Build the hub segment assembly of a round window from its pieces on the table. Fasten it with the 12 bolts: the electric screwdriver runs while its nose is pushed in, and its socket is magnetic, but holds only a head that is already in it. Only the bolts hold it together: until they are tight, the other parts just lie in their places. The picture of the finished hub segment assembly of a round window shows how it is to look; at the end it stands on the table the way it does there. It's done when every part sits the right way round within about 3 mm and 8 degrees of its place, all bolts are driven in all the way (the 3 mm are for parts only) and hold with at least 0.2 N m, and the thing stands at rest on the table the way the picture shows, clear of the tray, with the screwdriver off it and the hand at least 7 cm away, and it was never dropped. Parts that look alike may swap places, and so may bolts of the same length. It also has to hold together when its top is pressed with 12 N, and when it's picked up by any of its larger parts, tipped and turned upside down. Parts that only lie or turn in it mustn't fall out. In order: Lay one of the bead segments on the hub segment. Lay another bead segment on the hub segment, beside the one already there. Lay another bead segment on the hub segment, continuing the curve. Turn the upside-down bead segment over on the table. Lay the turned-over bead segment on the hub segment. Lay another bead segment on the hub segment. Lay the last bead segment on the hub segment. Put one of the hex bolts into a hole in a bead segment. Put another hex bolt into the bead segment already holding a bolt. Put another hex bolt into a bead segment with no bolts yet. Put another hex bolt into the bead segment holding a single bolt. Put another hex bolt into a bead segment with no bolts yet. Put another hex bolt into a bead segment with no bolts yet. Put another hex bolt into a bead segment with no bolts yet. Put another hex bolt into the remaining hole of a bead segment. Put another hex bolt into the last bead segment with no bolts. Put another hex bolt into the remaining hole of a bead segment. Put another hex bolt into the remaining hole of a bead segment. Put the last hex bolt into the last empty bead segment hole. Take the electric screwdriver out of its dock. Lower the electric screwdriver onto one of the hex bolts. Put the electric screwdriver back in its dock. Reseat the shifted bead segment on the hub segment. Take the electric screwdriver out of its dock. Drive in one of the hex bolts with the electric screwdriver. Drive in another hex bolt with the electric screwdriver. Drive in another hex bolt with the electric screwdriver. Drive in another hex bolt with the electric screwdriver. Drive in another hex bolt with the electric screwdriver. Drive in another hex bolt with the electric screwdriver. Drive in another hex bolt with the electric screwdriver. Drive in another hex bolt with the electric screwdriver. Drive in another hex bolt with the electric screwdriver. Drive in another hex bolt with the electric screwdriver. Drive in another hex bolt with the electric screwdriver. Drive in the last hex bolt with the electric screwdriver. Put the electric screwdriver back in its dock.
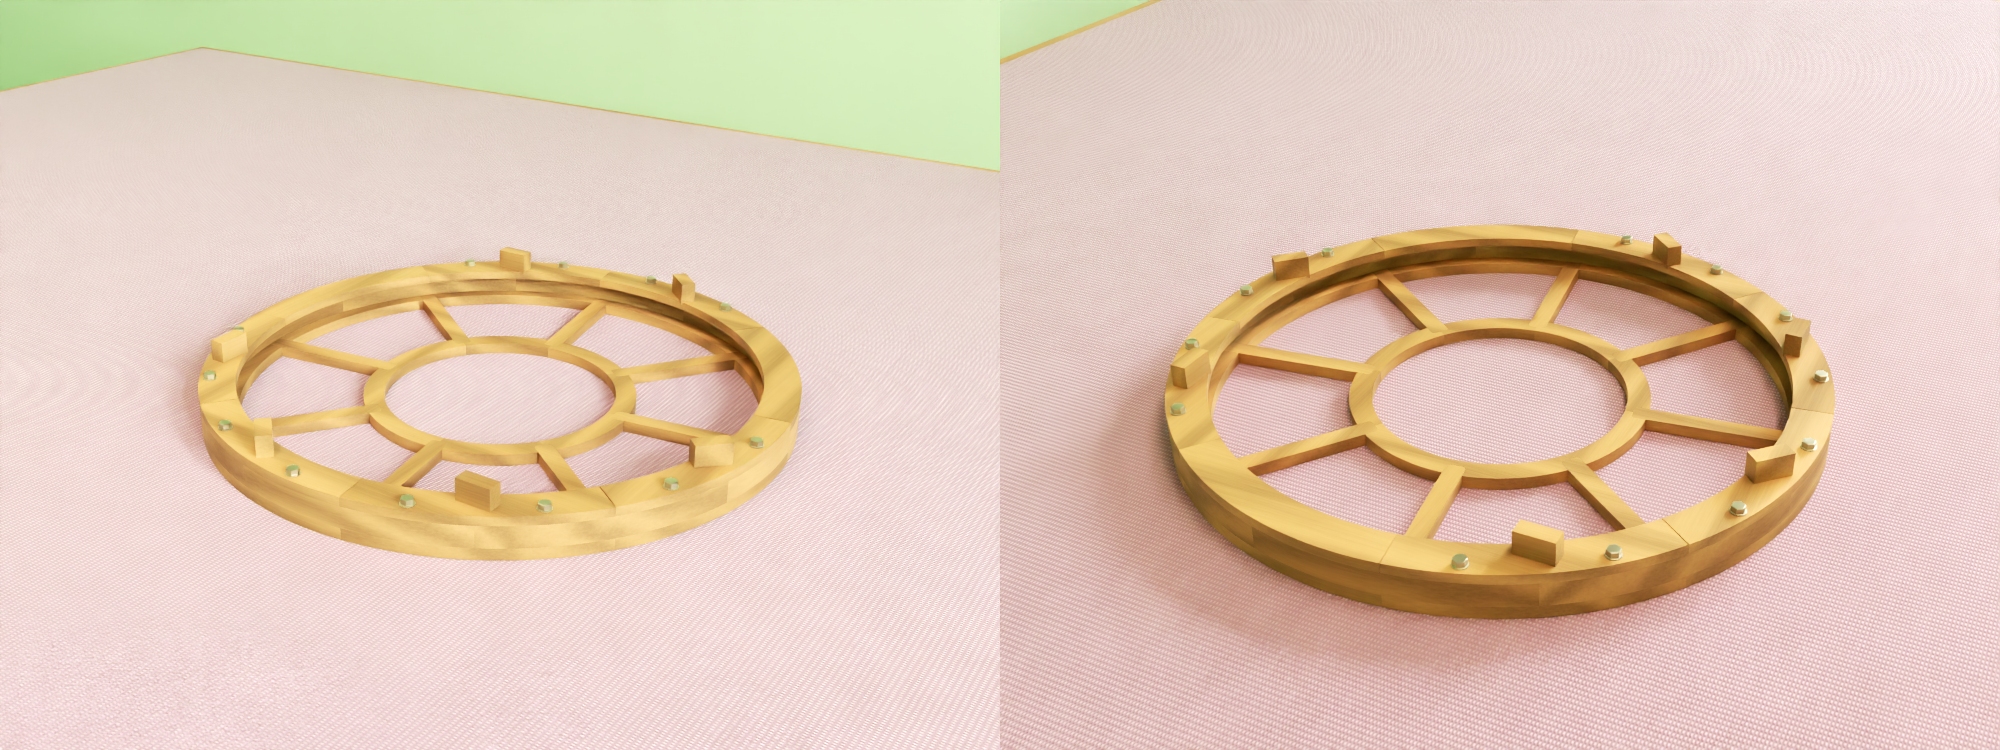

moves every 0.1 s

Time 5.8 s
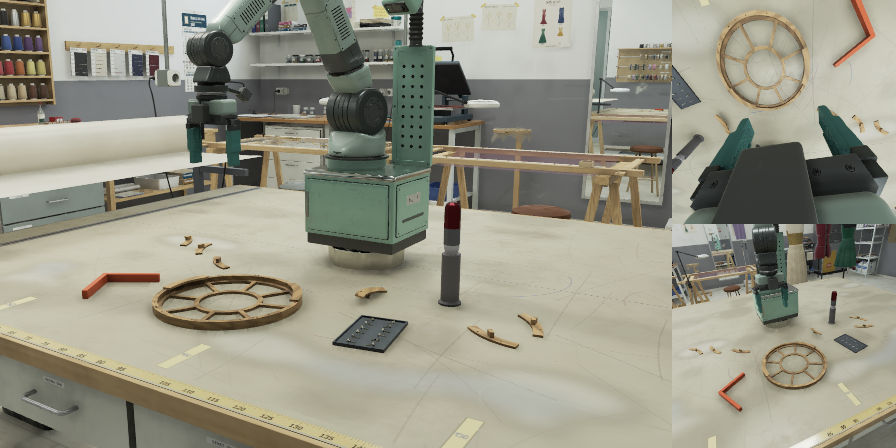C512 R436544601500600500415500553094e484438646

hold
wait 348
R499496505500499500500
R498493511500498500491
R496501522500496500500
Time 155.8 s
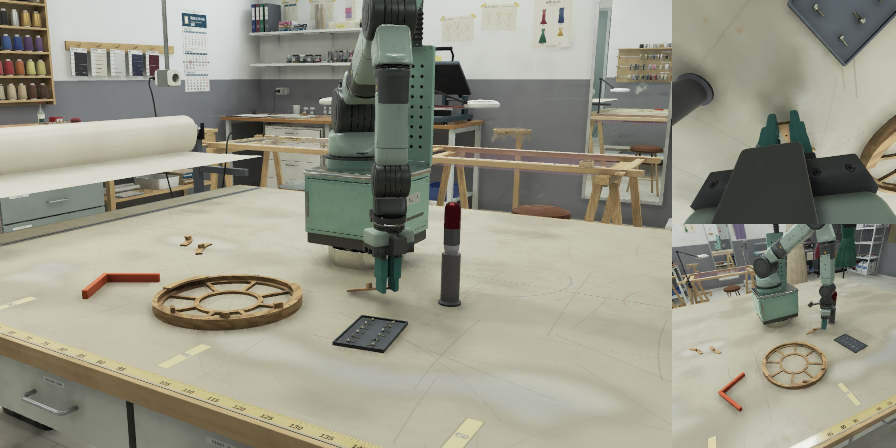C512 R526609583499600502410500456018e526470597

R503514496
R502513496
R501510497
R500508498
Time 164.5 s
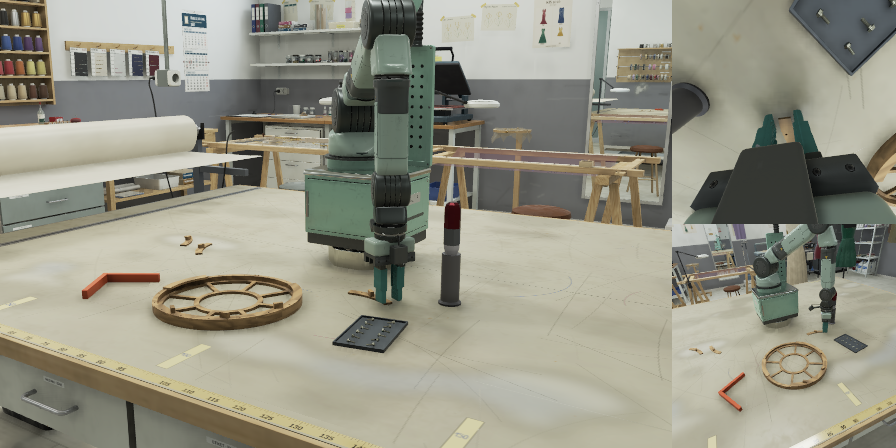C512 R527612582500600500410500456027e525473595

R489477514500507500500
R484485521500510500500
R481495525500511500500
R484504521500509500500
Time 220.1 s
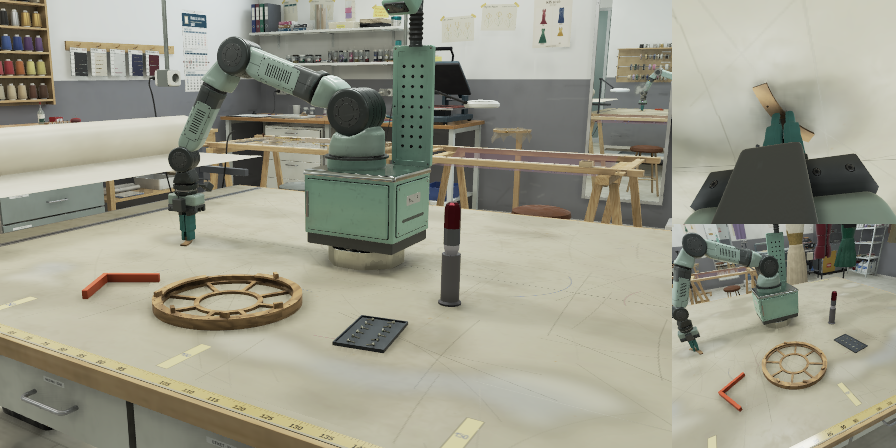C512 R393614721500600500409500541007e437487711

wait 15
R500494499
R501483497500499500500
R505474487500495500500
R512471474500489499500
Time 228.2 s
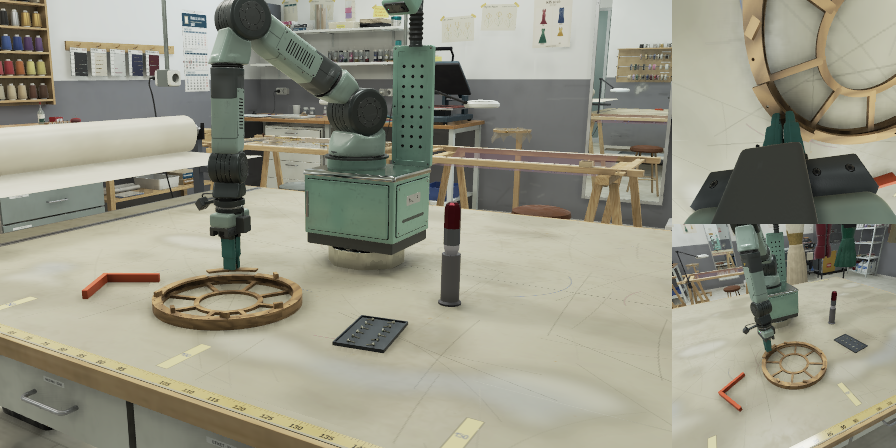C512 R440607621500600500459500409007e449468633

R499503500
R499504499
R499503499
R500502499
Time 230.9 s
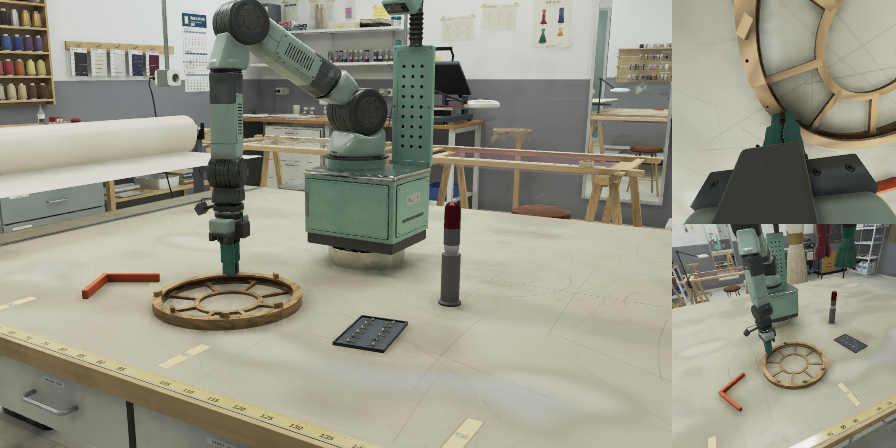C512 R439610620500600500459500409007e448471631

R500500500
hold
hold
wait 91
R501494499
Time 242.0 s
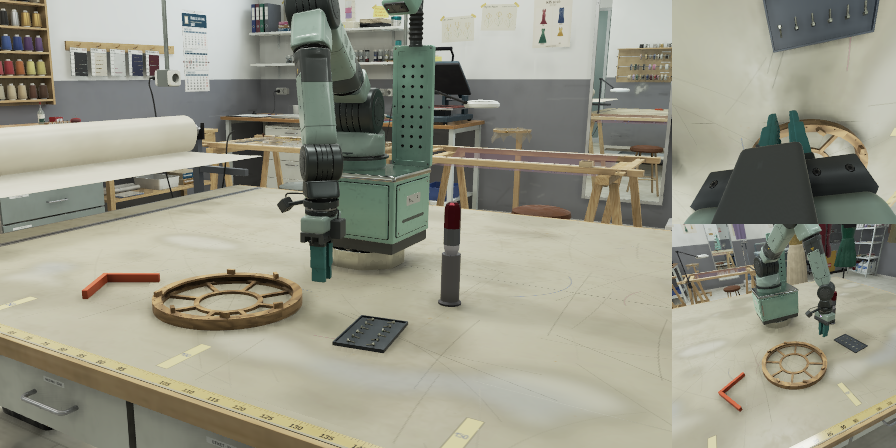C512 R494598568500600500462500408017e489466603

R541512464
R536517468
R532521471499499500500
R522522480
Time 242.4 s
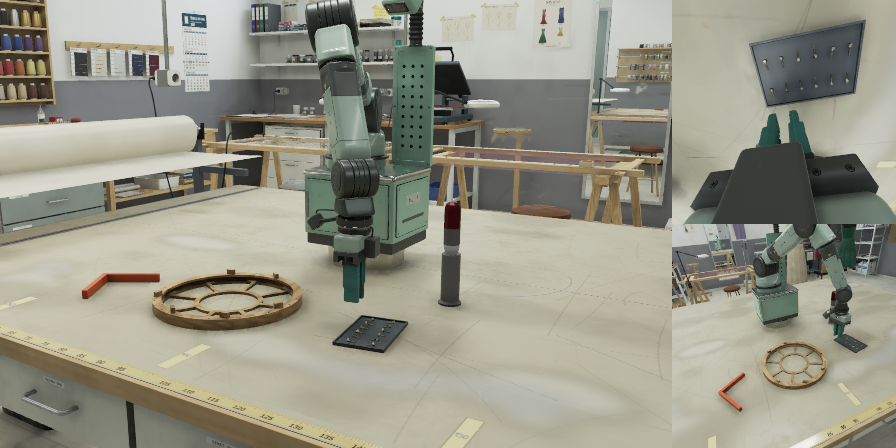C512 R510605554500600501463500407017e499476594

R512520489
R503513496
R500506499
hold
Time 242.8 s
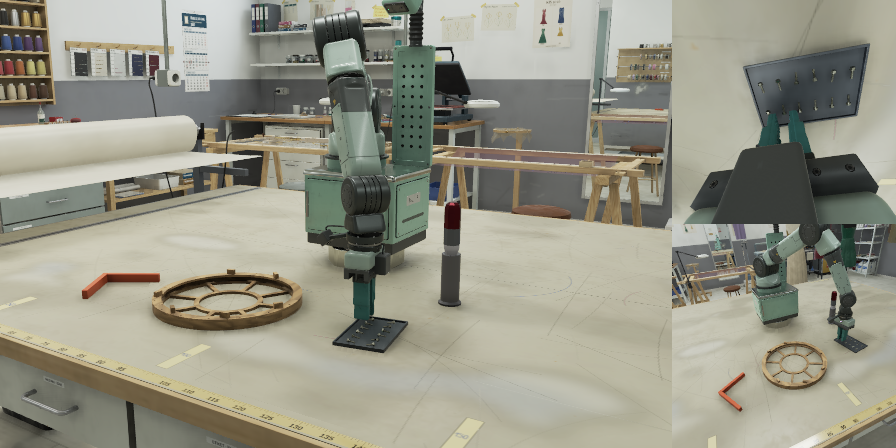C512 R513611551500600500463500407017e502481590

R500500500
hold
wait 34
R500501500500500500494
R499503500
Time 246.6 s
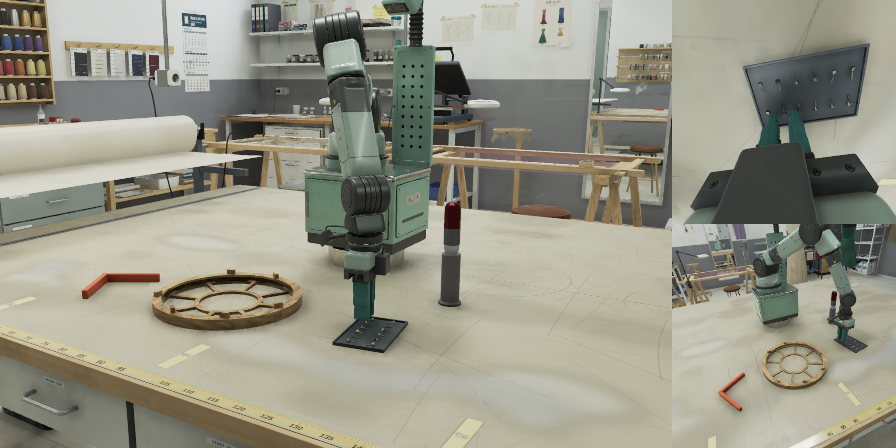C512 R513611551500600500463500407013e502481590

R499505500500501500500
R499505500
R499505500
R499504500
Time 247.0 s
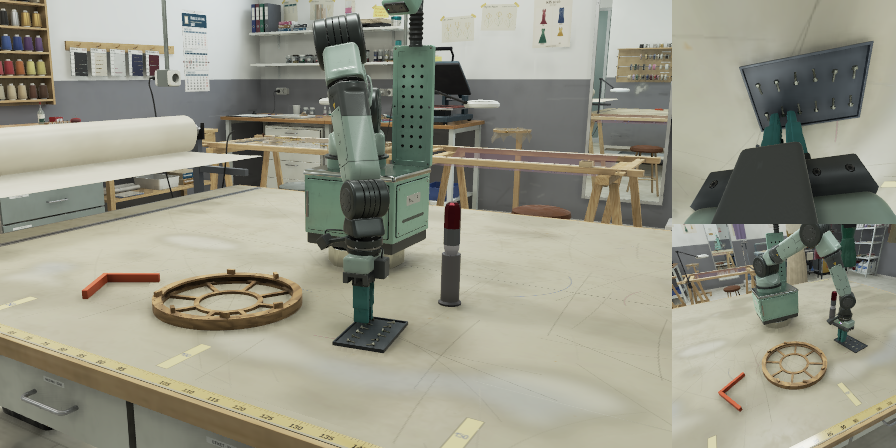C512 R512613551500600500462500407011e502483590

R500504500
R500504500
R500504500
hold
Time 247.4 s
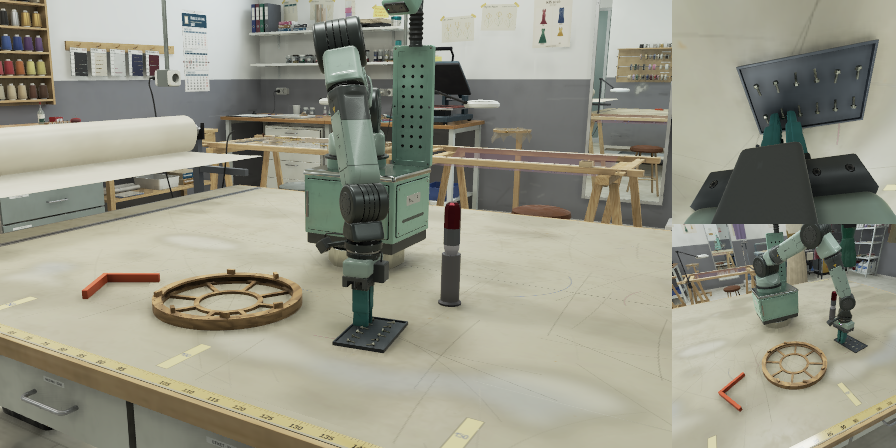C512 R512615551500600500462500407011e502484589

R500501500
R501501500
R501501500500500500489
hold
hold
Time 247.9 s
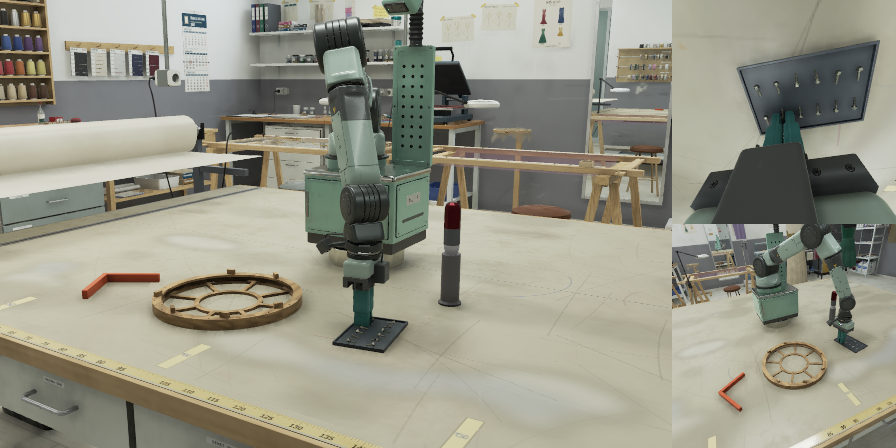C512 R512615551500600500462500407006e502484589

hold
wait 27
R499498501
R498488502501501500500
R494477505502502502500
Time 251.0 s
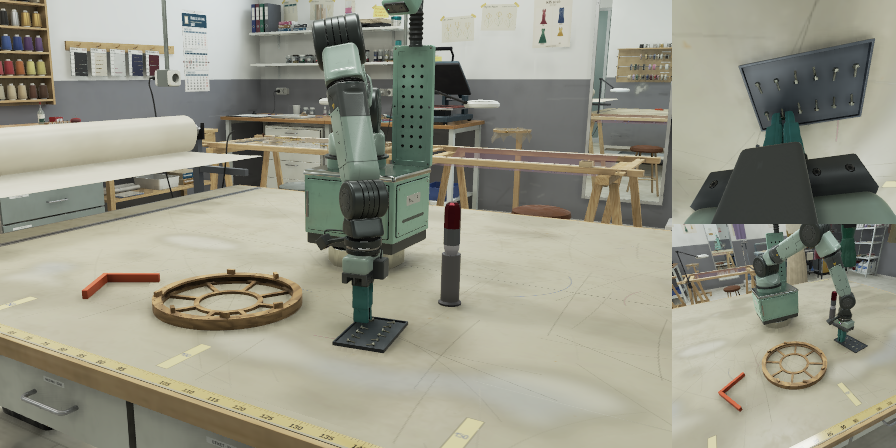C512 R512612552499600501462500408006e501483590

R485469515504505507500
R477467524505508512500
R473473531507510514500
R471480534508510515500
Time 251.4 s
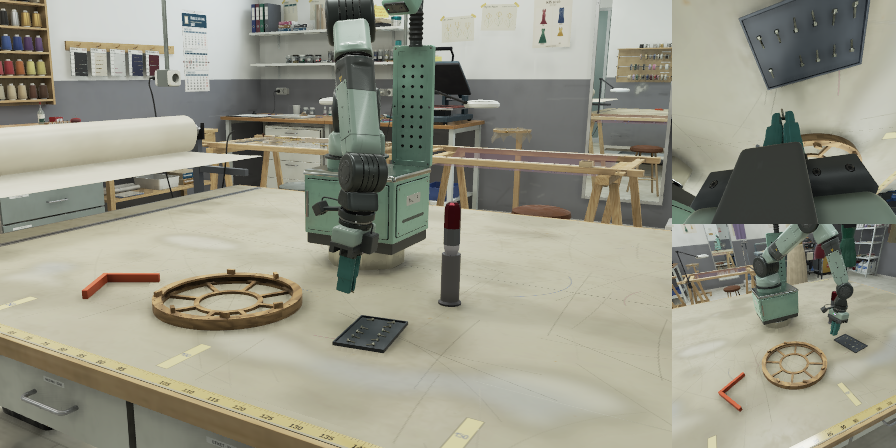C512 R502600562484598509451500413006e507471595

R470486534509510515500
R471490532510510515500
R470493533511511515500
R470494533511511514500
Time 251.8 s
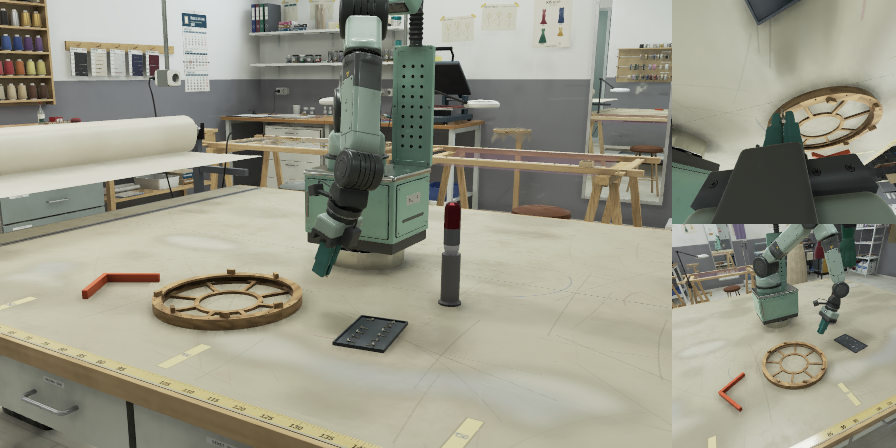C512 R490596576467591526438500421006e514469597

R470496533511510514500
R471496532511510513500
R471497532512510513500
R471497532512511512500
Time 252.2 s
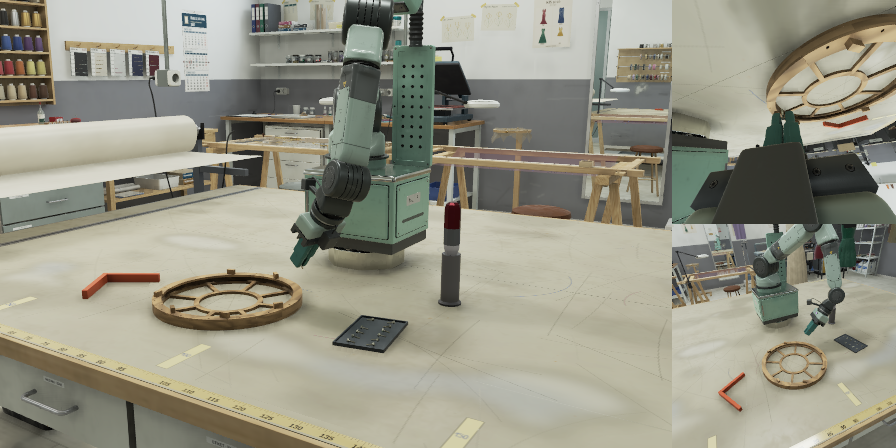C512 R478594589457578546428500431006e515473594

R471498531513511512500
R471498531513510511500
R472500530514510511500
R472502530514510510500
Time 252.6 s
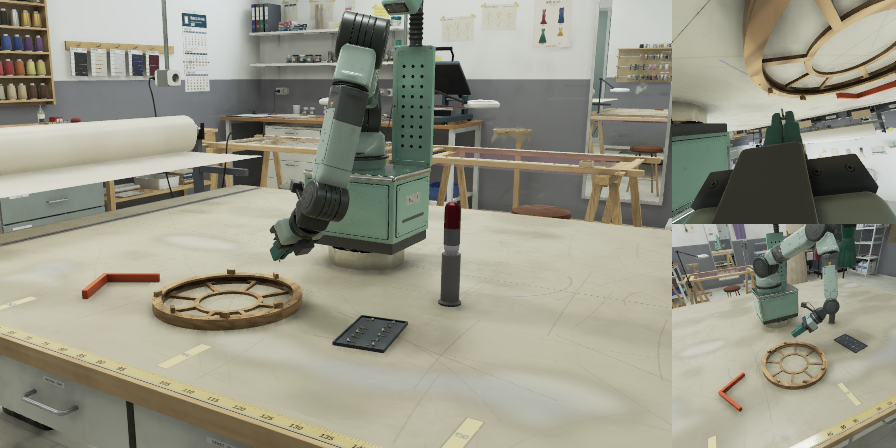C512 R466594602454559566418500443006e513482589

R472503530514510509500
R471504530514510509500
R470506530515511509500
R471508529514510508500
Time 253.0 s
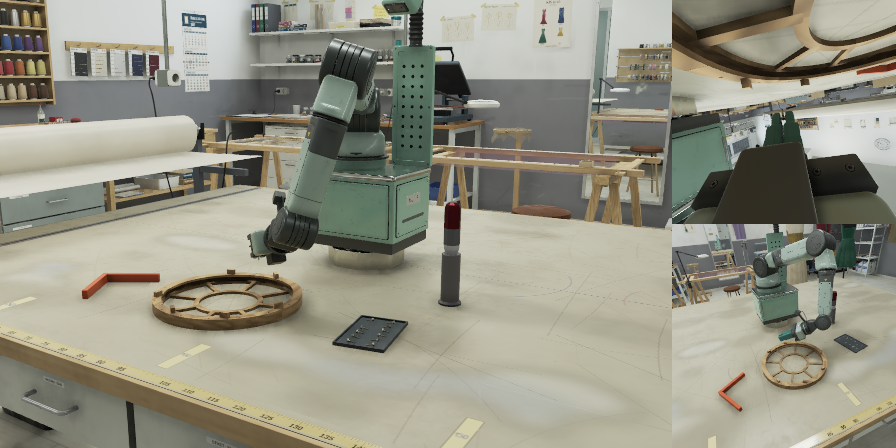C512 R454596615460538583410500456006e506496585

R474513526513509506500e481544493
R479516521512507505500
R487518514508505503500
R493515507503502502500
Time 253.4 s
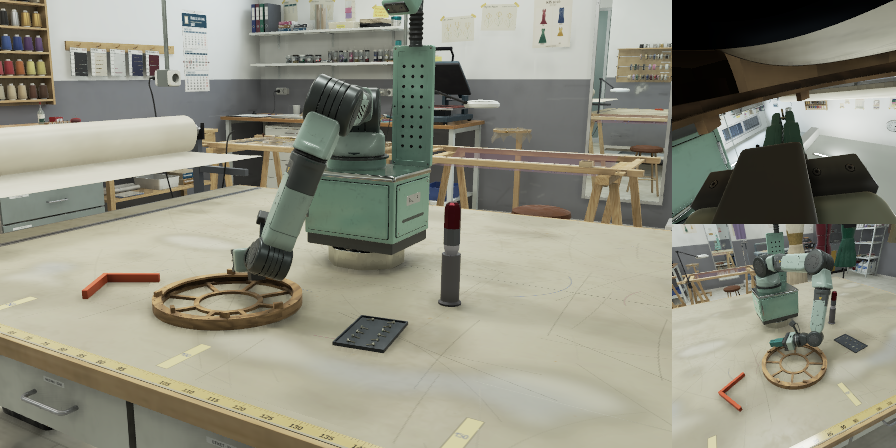C512 R447602623466523591406500465006e498513582

R497509502
hold
hold
hold
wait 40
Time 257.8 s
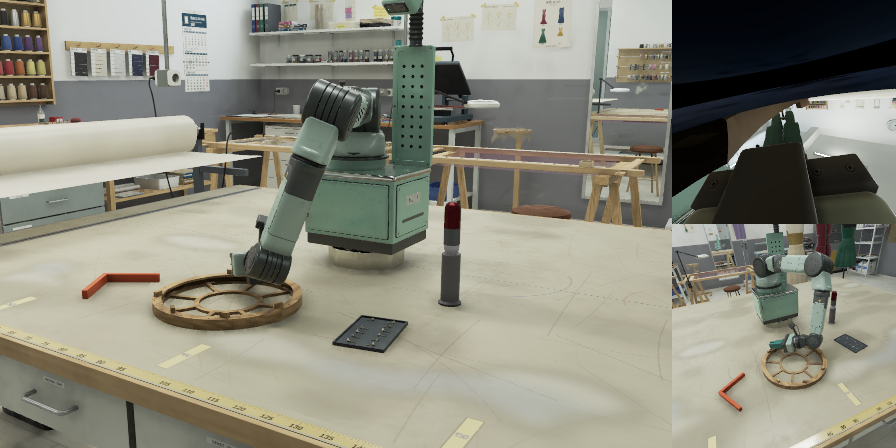C512 R446604623466524591406499465006e498515582

R500502500
R500503501501501500500
R501503501
R501503501
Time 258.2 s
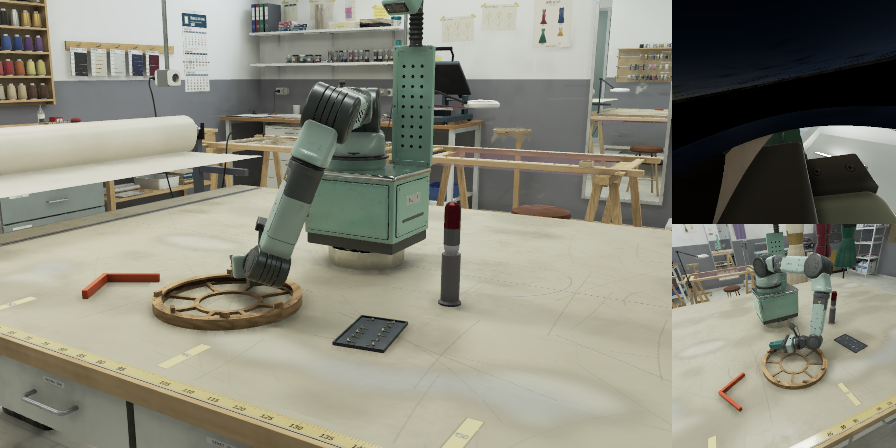C512 R446605623466523591406499466006e497517582

R500502500
hold
R500501500
hold
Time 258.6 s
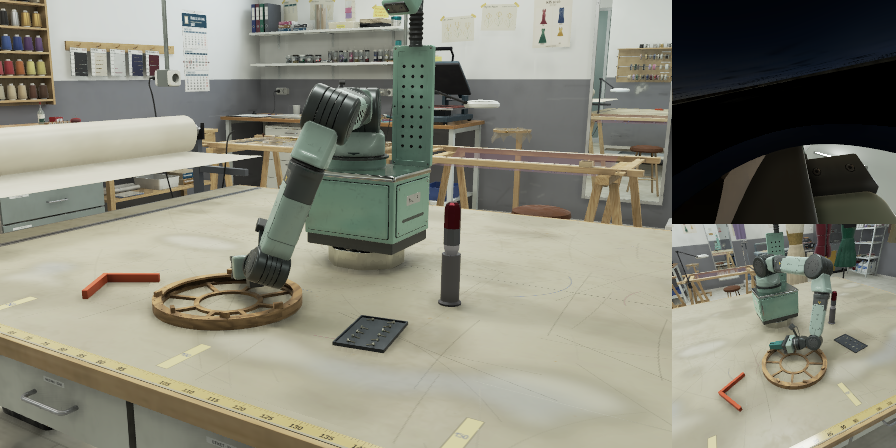C512 R446605623466523591406499466006e497517582

hold
hold
R500501500
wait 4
R499500500
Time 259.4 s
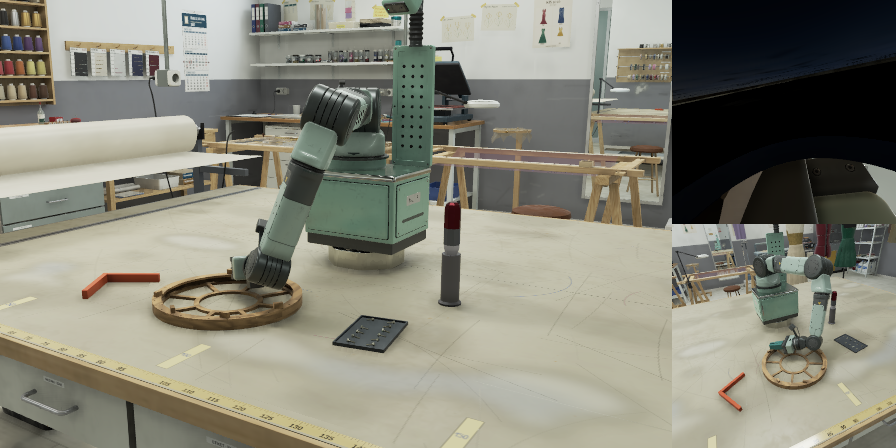C512 R446606623466523591406499466006e497518582

hold
hold
hold
R500501500
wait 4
R500501500
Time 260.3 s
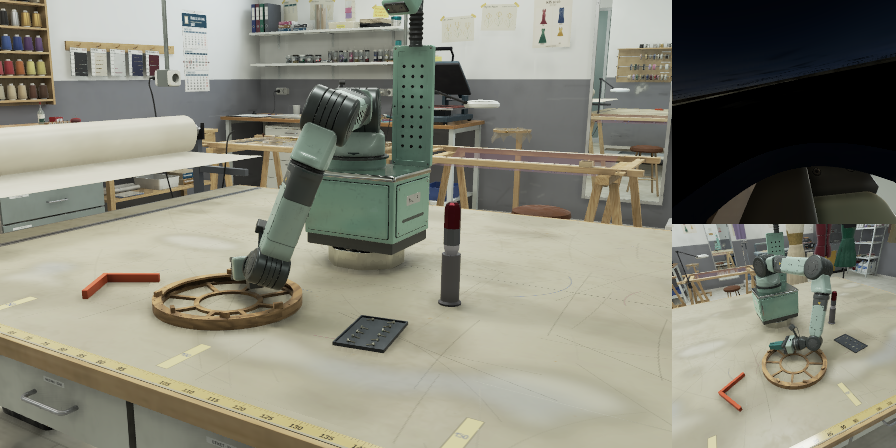C512 R446606623466523591406499466006e497518582

hold
R500501500
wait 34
R500501500
R500501500500500500515
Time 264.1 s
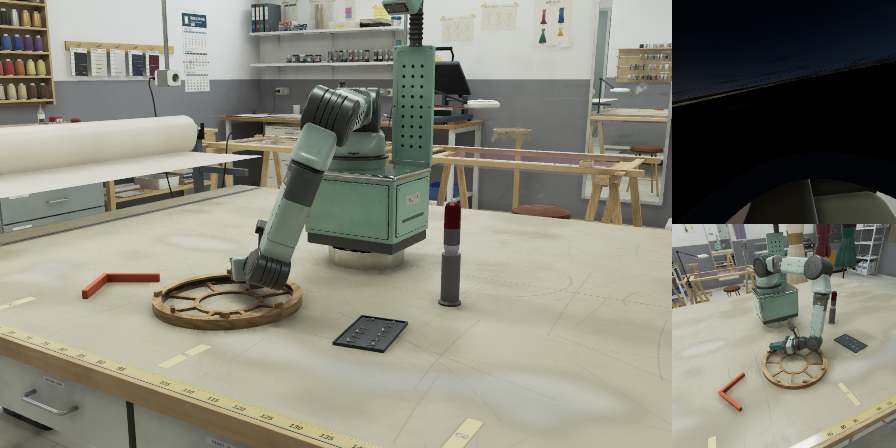C512 R446606623466523591406499466006e497518582

R500501500500500500505
hold
hold
hold
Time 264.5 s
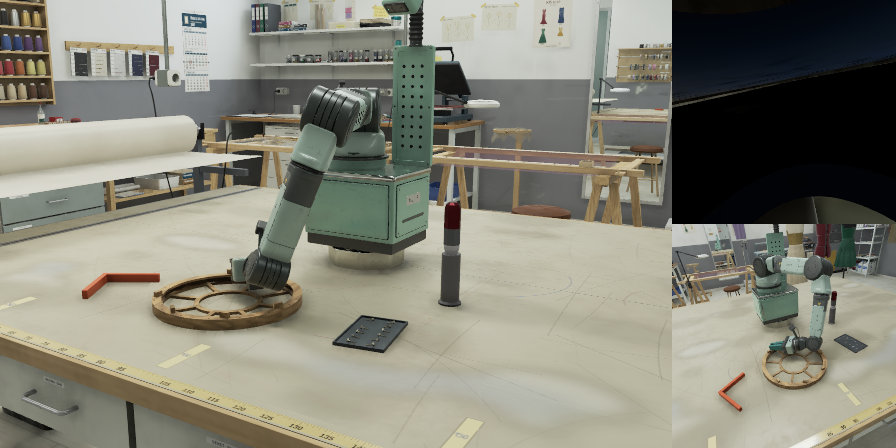C512 R446606623466523591406499466011e497519582

hold
hold
hold
hold
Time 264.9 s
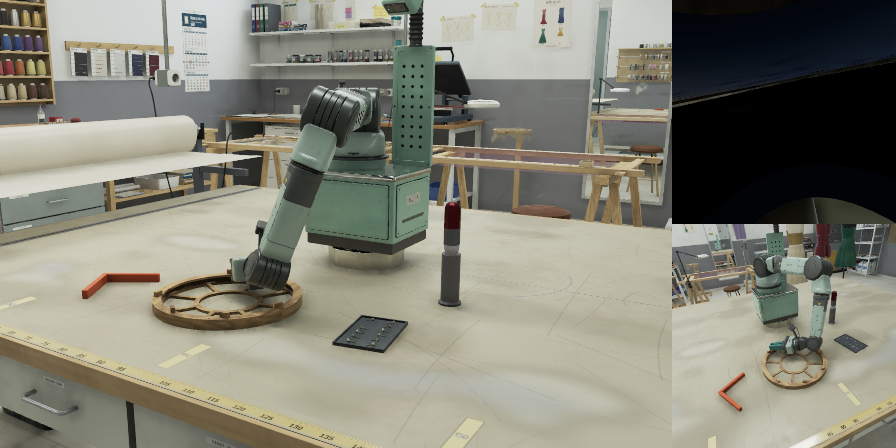C512 R446606623466523591406499466011e497519582

hold
hold
hold
hold
